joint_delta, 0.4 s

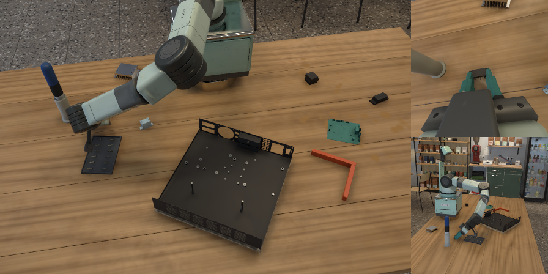R joints 11 92 -60 90 44 61 104, 184 -410 21, -67 1 -74, 0 100 0, 30. Camera 1050 -164 892, -64 8 -76, 15 99 -2

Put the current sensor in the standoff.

R496455499531486492444494
